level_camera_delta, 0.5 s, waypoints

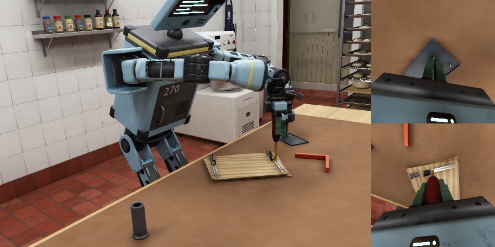R 328 437 1304, 1 100 1, 5 1 -100, 30. L 449 577 1628, 0 100 0, 68 0 73, 5. Base. Camera 1352, -2 29 96, 100 6 0

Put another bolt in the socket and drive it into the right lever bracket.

R500499500500500500470 L498503502500500500495 B500500500
